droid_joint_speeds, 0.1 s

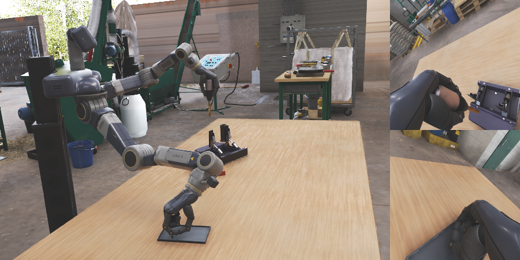R joints 53 62 -11 28 -30 -107 126, 311 -699 12, -8 -19 -98, -99 -5 9, 0, tips 18 40 105, 19 54 107, 7 44 68, -10 42 61, -22 41 54. L joints 13 103 -67 61 67 -87 36, 630 41 324, 0 2 -100, -99 17 1, 22, tips 14 -26 124, 24 -63 125, 6 -63 125, -10 -43 56, -22 -42 51. Torso joints 485. Base. Camera 159 -1711 580, 21 95 -23, 97 -23 -6

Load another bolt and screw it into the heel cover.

[0.00, 0.00, 0.00, 0.00, 0.00, 0.00, 0.00, 1.00, 0.000, 0.000, 0.000, 0.000, 0.000, 0.000, 0.000, 0.000, 0.000, 0.000, 0.000, 0.000, 0.000, 0.000, 0.000, 0.00, 0.00, 0.00, 0.00, 0.00, 0.00, 0.00, 0.93, 0.000, 0.000, 0.000, 0.000, 0.000, 0.000, 0.000, 0.000, 0.000, 0.000, 0.000, 0.000, 0.000, 0.000, 0.000, 0.000, 0.000, 0.000, 0.00]
